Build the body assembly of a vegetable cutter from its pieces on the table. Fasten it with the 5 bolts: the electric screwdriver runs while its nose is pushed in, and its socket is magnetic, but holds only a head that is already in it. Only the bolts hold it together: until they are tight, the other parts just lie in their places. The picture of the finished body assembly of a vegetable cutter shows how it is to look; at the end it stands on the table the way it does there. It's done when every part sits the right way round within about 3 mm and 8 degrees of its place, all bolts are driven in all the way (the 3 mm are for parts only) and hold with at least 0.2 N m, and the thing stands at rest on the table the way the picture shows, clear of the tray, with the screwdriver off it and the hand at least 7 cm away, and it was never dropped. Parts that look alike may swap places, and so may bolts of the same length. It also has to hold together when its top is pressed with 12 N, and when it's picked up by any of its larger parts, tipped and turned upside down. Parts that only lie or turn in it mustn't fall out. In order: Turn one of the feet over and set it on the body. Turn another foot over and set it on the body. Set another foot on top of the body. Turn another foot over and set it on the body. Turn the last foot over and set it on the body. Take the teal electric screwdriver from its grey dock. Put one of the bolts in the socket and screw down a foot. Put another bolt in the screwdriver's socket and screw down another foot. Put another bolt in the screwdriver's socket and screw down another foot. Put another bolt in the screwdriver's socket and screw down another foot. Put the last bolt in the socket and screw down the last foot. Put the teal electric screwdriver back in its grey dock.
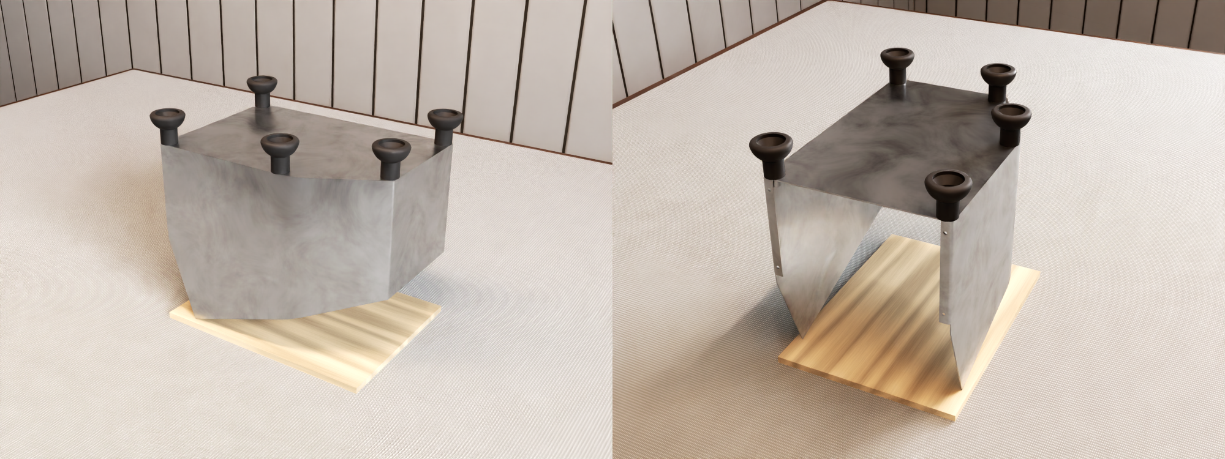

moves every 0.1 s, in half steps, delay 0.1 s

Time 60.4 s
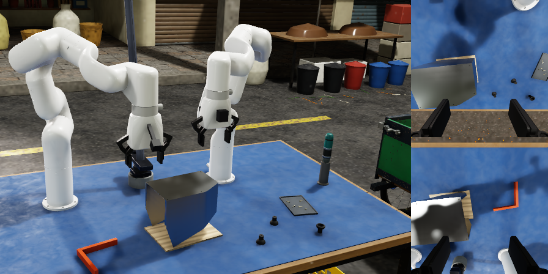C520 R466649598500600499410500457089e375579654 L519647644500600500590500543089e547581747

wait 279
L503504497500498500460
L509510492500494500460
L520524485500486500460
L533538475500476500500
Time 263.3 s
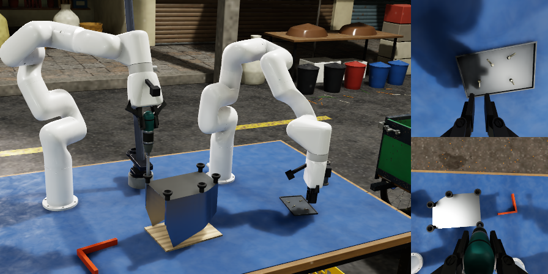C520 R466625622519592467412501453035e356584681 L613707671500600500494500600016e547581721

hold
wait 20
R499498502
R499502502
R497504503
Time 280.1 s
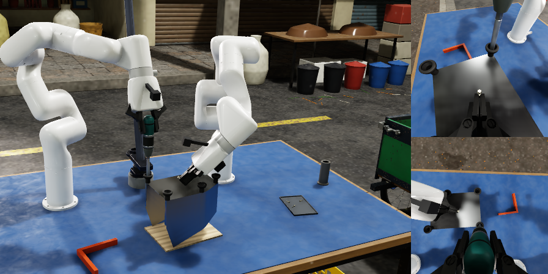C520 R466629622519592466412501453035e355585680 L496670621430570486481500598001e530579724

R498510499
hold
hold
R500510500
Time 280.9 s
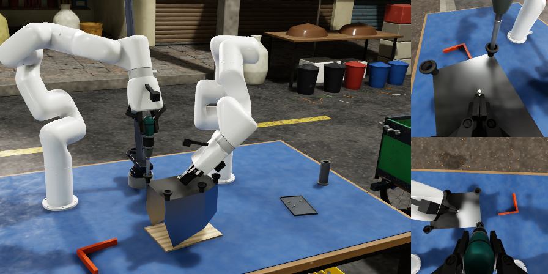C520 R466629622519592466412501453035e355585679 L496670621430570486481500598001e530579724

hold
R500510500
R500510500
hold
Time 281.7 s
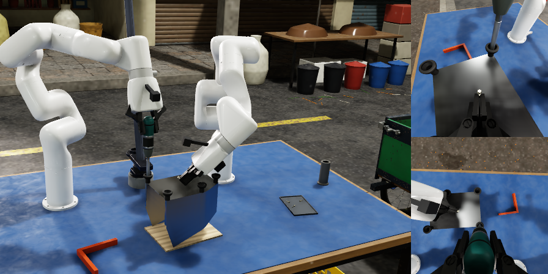C520 R466629622519592466412501453035e355585680 L496670621430570486481500598001e530579724

hold
hold
hold
hold
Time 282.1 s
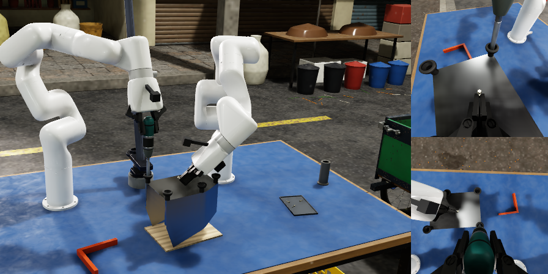C520 R466630622519592466412501453035e355585679 L496670621430570486481500598001e530579724

hold
R500512500
hold
hold
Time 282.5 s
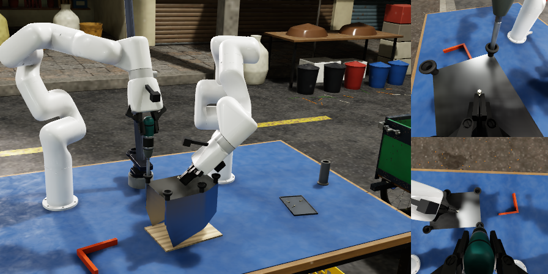C520 R466630622519592466412501453035e355585679 L496670621430570486481500598001e530579724

hold
hold
hold
hold
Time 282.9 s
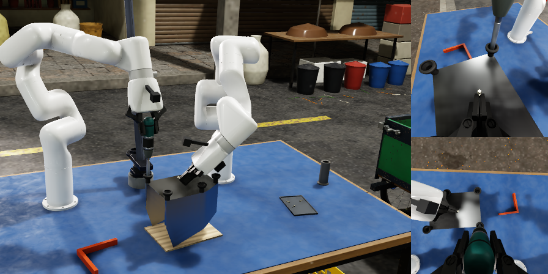C520 R466630622519592466412501453035e355585679 L496670621430570486481500598001e530579724

hold
hold
R499512502
hold
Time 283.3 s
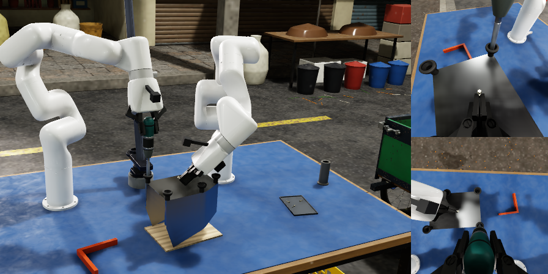C520 R466630622519592466412501452035e355585679 L496670621430570486481500598001e530579724

R500510500
R500510500
hold
hold
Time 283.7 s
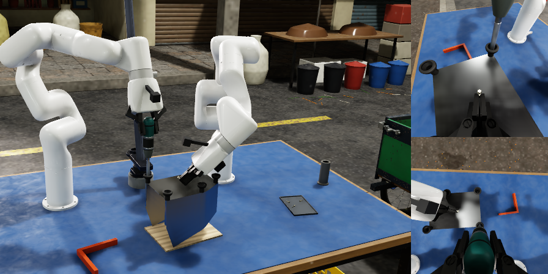C520 R466630622519592466412501453035e355585679 L496670621430570486481500598001e530579724

hold
hold
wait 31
R500506500
R500498500
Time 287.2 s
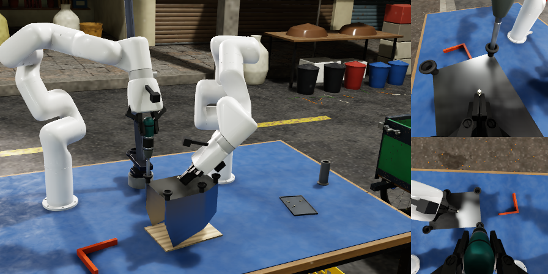C520 R466630622519592466412501453035e355585680 L496670621430570486481500598001e530579724

R500492500
R499490502
R499486502
R499478502
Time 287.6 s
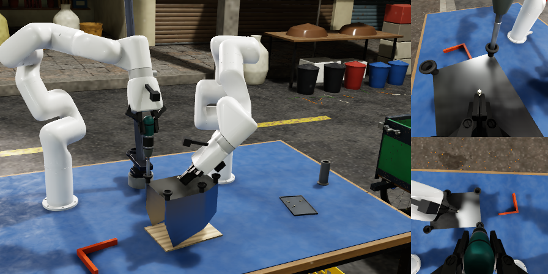C520 R466629622519592466412501453035e355585680 L496670621430570486481500598001e530579724

R500462500
R502452501 L499506502
R512436502500496500500 L499498502
R525424504500490500500 L500486503
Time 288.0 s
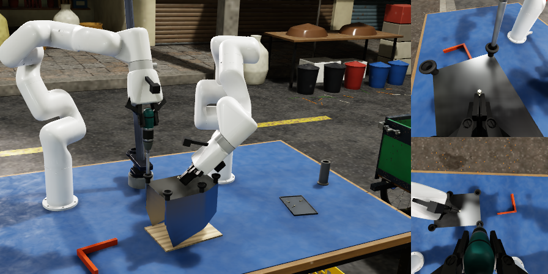C520 R466621622519592467412501453035e356584679 L496670621430570486481500598001e530579724

R555432511500480500500 L512476510500504510500
R585448519500470500500 L527470517498506522500
R602460523499466502500 L541478525498506532500
R605458523500464500500 L540476530495508535500
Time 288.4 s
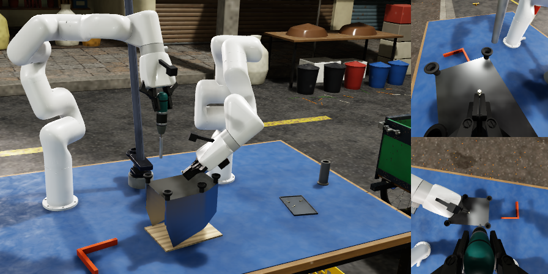C520 R479609625523593470421501439035e364581674 L499666624424564488484499599001e531579725

R604456524500464497500 L545478531496508537500
R602460523500464497500 L543478532495508535500
R586470521500470497500 L534480525496506527500
R560486512500480500500 L522476515499504517500
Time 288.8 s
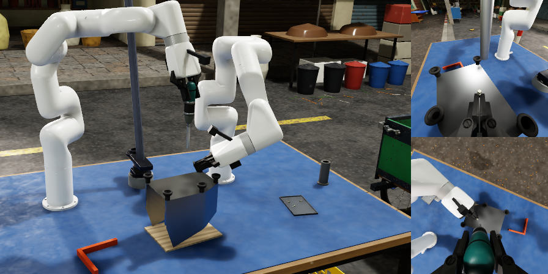C520 R500601630530592477438501421035e381578666 L507661630411543489488501599001e534579724

R532496505 L508480509501504508500
R515504504500496500500 L506482505
R500506500500498497500 L500490503
R497504497
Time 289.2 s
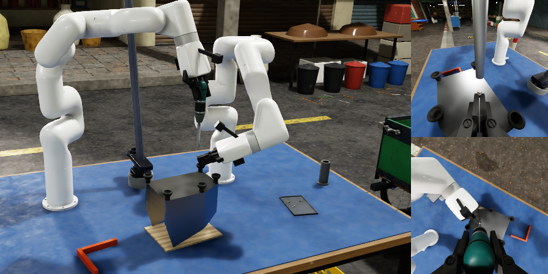C520 R507602631532593479444501417035e387578664 L509657632408539491490500600001e535579724

R497502497
R500504500
R499504502
hold
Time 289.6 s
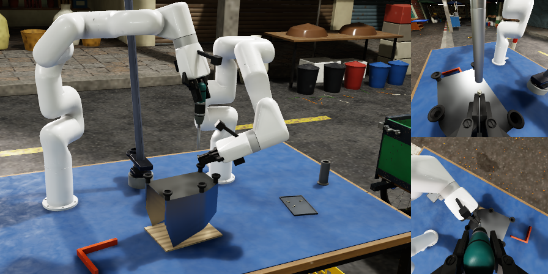C520 R506603631532592479444501417035e387578664 L509657632408538491490500600001e535579724

hold
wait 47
L500496500
L500486500
L498480499
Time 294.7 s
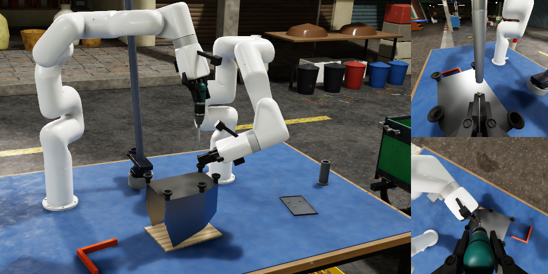C520 R506603631532592479444501417035e386578664 L509656632408538491490500600001e534579724

L498478499
L499482502
L500486500
R500498500 L500492500
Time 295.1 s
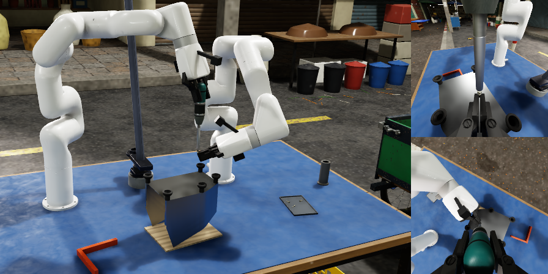C520 R506603631532592479444501417035e386578664 L509652632408539491490500600001e534579726

L500494500
L500494500
L500494500
R500500500500502500500 L500496500499498502500
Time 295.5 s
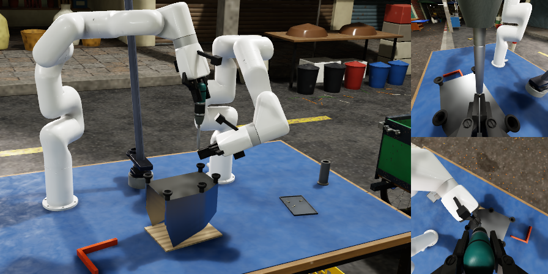C520 R506603631532592479444501417035e386578664 L509651632408539491490500600001e534579726

R500500500500508500500 L500496500499494502500
R500502500500518500500 L500498503500488500500
R500500500500526500500 L500496503500482500500
R500500500499532502500 L500498503499478502500
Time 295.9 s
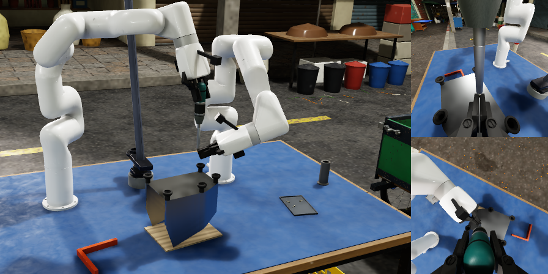C520 R506602631531592478439501421035e387578664 L509651632409539487486500599001e533578729

R500502500500534500500 L500500503499474502500
R497500500500536500500 L500498503500474500500
R497500500500536500500 L499498504500474500500
R499498502499536502500 L499500504500474500500
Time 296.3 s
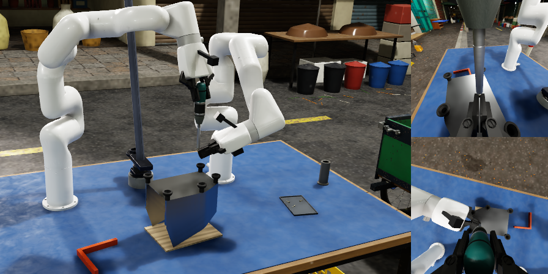C520 R506603630525592471422502438035e390578663 L509650632412538472470500595001e530578739

R500498500500536500500 L500498503500472500500
R500500500500536500500 L499500502500474500500e473510553
R499498502500536500500 L499500502500474500500
R499500502500536500500 L497500503500474500500
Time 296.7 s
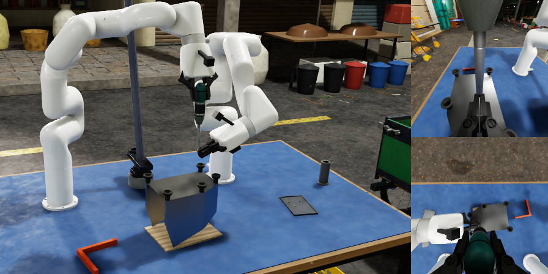C520 R506603630515592465407501463035e397580662 L509650633420538454450500587001e524580752

R499498502498536499500 L497498503500474500500
R499498502500536500500 L497498503500474500500
R499500502500534500500 L497498503500476500500
R500498500500530500500 L499498502499478502500
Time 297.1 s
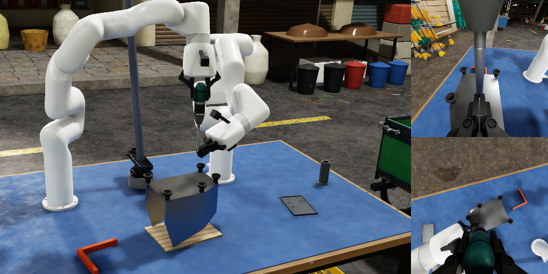C520 R505603630507592462401501485035e402581661 L508650634428538442437500578001e521583760

R500500500500524500500 L499498502499482502500
R500500500500516500500 L499500502500488500500
hold
R500500500500502500500
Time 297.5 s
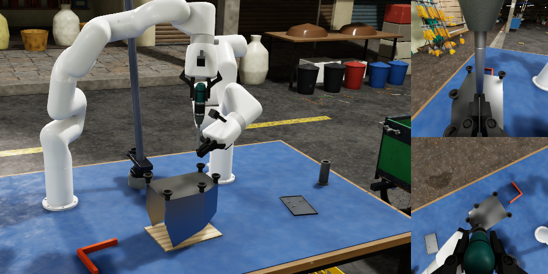C520 R505602630500592461400501502035e408583660 L508650634436538433428500569001e519586767

hold
hold
hold
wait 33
L500500500500500500514
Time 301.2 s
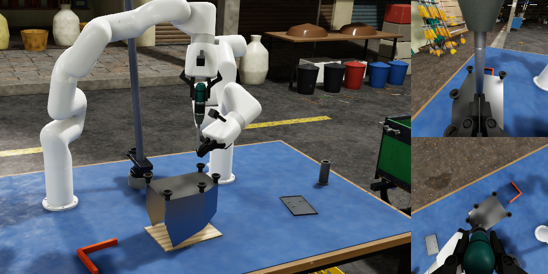C520 R505603630500592461400501503035e408583660 L508650634436538433427500569001e519586767

L500500500500500500510
hold
hold
R498492499 L503500505
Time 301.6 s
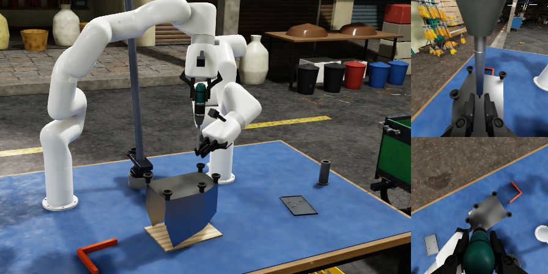C520 R505603630500592462400501503035e408583660 L508650634436538433427500569016e519586767

R497486497 L511494512
R491490482500494500500 L527490524503498500500
R477504456500486500500 L549494542510496500500
R462520429500482500500 L563506553520494501500
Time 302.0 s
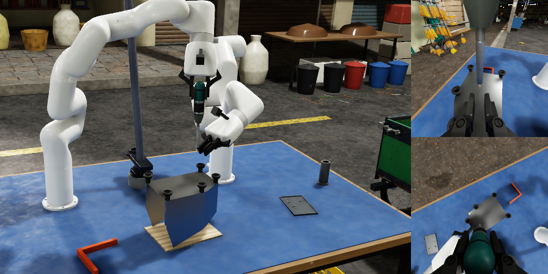C520 R504602628501592461400501500035e407583660 L512649638437539433427499568016e518588770

R454526417501478498500 L564524549529490503500
R449528413501474498500 L561534542534488502500
R447524409500474500500 L558542536537486502500
R447522409500474500500 L559538535537484499500
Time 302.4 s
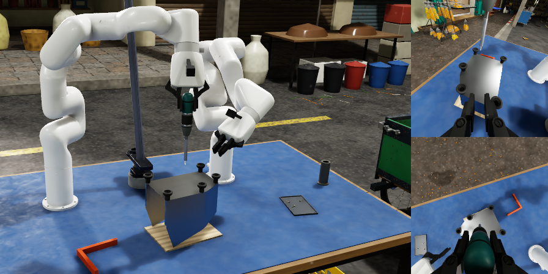C520 R495607611507592462401501484035e393579661 L525654647441551437422485561016e512592775

R448522412500474500500 L560540533537482499500
R454524427501478498500 L560538533537482499500
R468530451500486500500 L564542536537480499500
R486534476500494500500 L559540535535480498500e482486462
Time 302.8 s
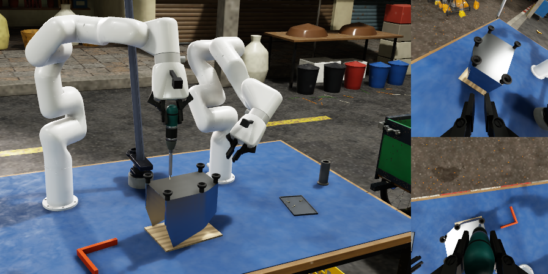C520 R485613594513593464405501468035e384578663 L537662654449566445415471544016e508591771

R498528493 L559542535534478496500
R500514497 L555540534532480495500
R502506501 L556540535532478495500
L556538532531476494500
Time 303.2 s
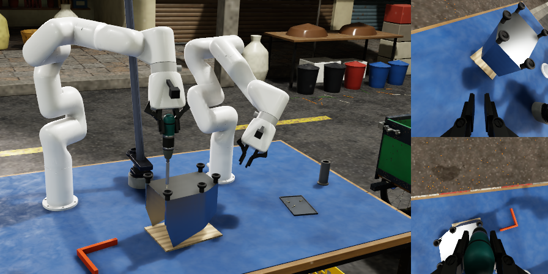C520 R484618593513592464406501467035e382578664 L549670662458579455409465524016e505588764

L560540533531474494500
L560538533529474493500
L558538534529476493500
L560538533529474490500
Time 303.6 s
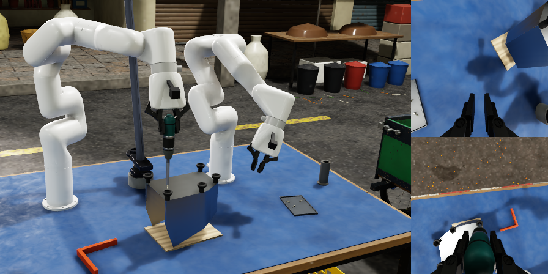C520 R484618593513592464406501467035e382578664 L563679670470589467406467496016e506585754

L559540532527472489500
L559538532526472487500
L556538535524472489500
L559536535524472486500
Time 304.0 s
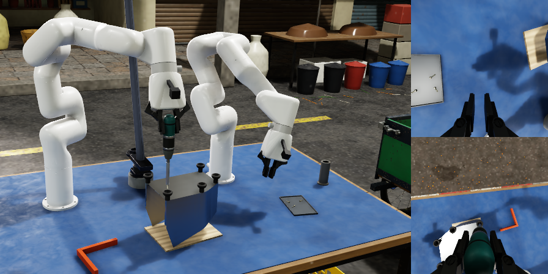C520 R484618593513592464406501467035e382578664 L575687677481596480407476472016e510582746

L556536535524472486500
L558536534523472485500
L559538535521470484500
L551542529518474484500
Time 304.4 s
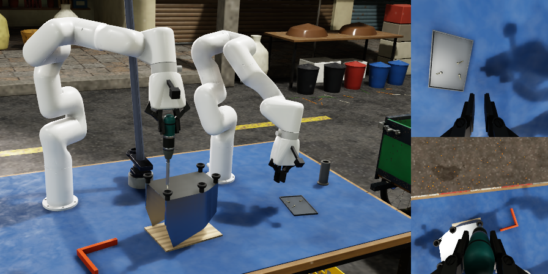C520 R484618593513592464406501467035e382578664 L585694683491599491412488453016e514580741

L540554524516480487500
L522556515509488492500
L507544503504494495500
L501528498
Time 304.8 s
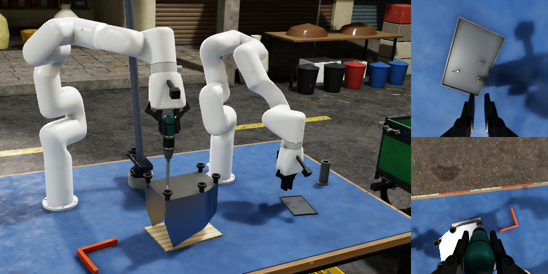C520 R484618593513592464406501467035e382578664 L592705687499600500419499441016e525578733

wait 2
L500500500
hold
L500500500
hold
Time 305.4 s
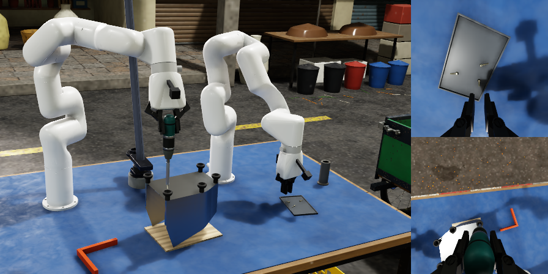C520 R484618593513592464406501467035e382578664 L592706687500600500419500442016e526578732

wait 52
L500500500500500500496
R500504500 L504502495
R502516501 L510504488500502500500
R502526501 L519510477
R502528501 L524516468500502500500
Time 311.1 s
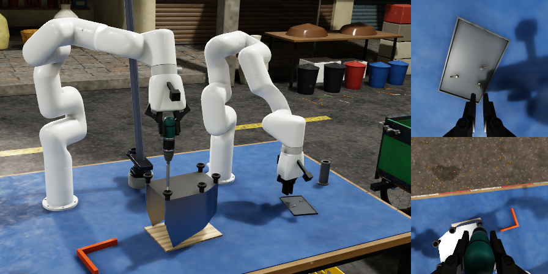C520 R484621593513592464406501467035e382578664 L594707685500600500418500442012e530578731

R502520501 L517526475500502500500
R500514500 L510532488
R498506499 L501532498
R498502499 L500522500
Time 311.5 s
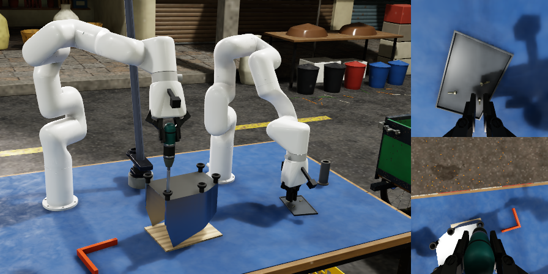C520 R485625593513592464406501467035e382578664 L597712681500600500418500443012e538579728

L502514501
L502510501
L500506500
hold
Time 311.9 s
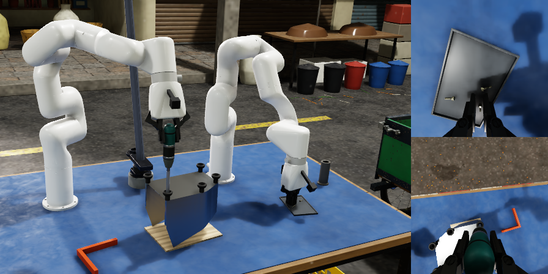C520 R484625593513592464406501467035e382578664 L597715681500600500418500443011e542579726

hold
L499502502500500500496
hold
L500502500
hold
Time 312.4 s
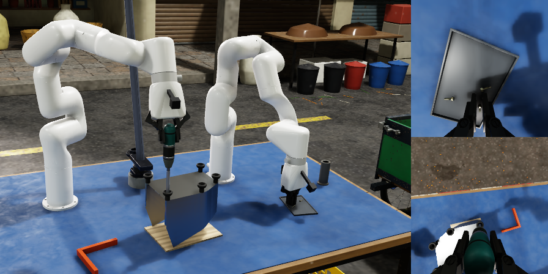C520 R484625593513592464406501467035e382578664 L597715681500600500418500443006e542579726

hold
L500500500
L500500500500500500497
hold
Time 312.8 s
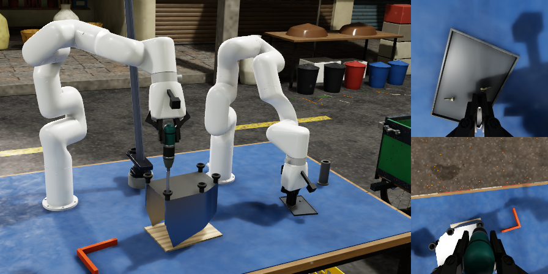C520 R484625593513592464406501467035e382578664 L597715681500600500418500443006e542579726

hold
hold
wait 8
R500500500
R498504499
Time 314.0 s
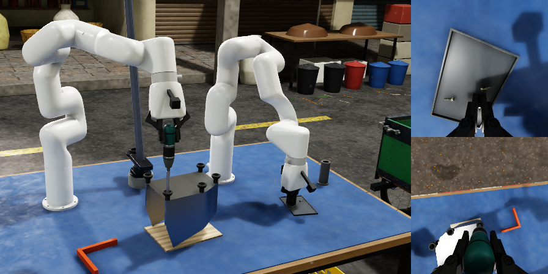C520 R484625593513592464406501467035e382578664 L597715681500600500418500443006e542579726

R498506499
hold
hold
hold
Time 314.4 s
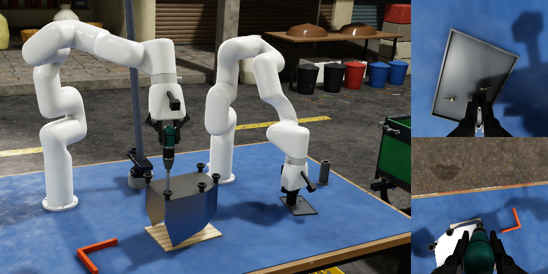C520 R484626592513592464406501467035e382578664 L597715681500600500418500443006e542579726

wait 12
R499498502
R499502502 L500496500
R499504502 L503494500
R502504501 L509496502
R502502501 L513500503
L516500505
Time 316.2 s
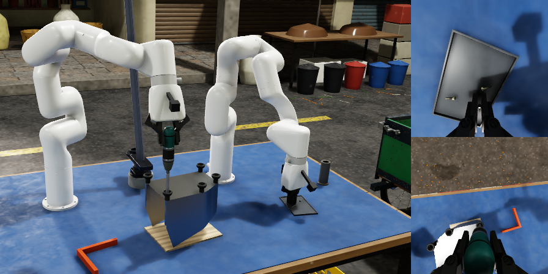C520 R484627593513592464406501467035e382578664 L598715681500600500418500443006e542579726

R500502500 L513498503
R500500503
L500500500500500500507
R496500502
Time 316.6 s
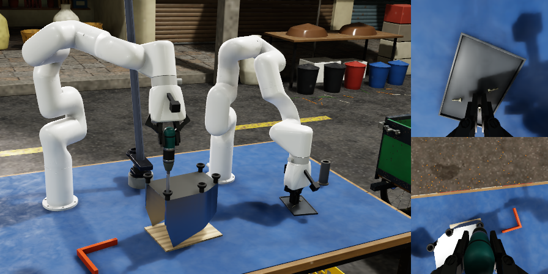C520 R484628593513592464406501467035e382578664 L600714682500600500418500443006e543580726

R496500499 L500500500
R497498495
R501498496 L499498502
R504498501 L494494508
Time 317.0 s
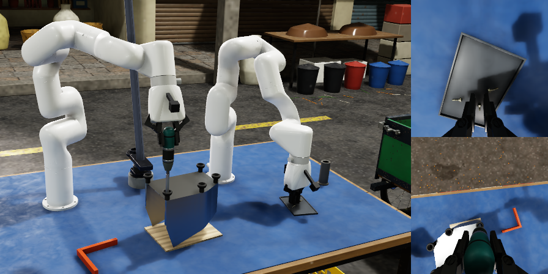C520 R484628593514592464406501467035e381578664 L600714682500600500418500443013e543580726

R503498505 L489490517
R498498506 L485490522
R494498501 L484492523
R498498496 L487496520
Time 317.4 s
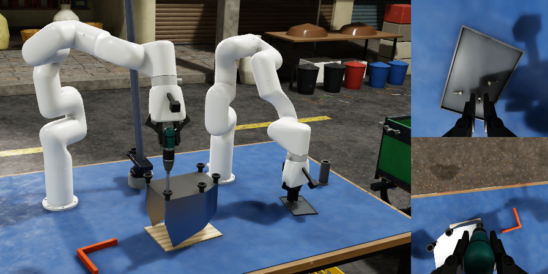C520 R484628593513592464406501467035e381578664 L598713685500600500418500443013e539579728

R502500494 L490498515
R504500498 L494500508
R503500503
R499500504
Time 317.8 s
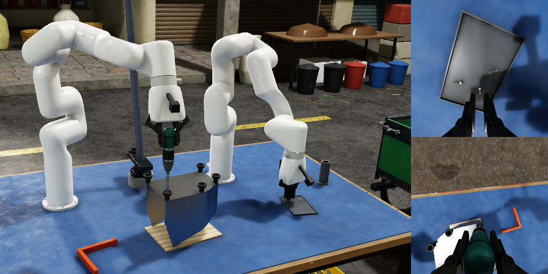C520 R484628592513592464406501467035e382578664 L596712688500600500418500443013e535578729

R496500502
R497500497
R499500494
R504500498
